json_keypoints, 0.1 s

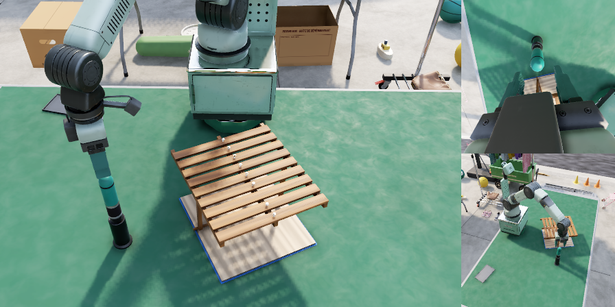R 515 -264 276, 0 0 -100, -93 -37 0, 56. Camera 1165 22 910, -73 -2 -68, -2 100 0
{"arm": {"points": [515.0, -264.0, 396.2, 550.2, -250.1, 276.1, 479.5, -278.2, 276.2]}}

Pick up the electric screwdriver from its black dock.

{"arm": {"points": [515.0, -264.0, 390.2, 550.2, -250.1, 270.1, 479.6, -278.2, 270.2]}}
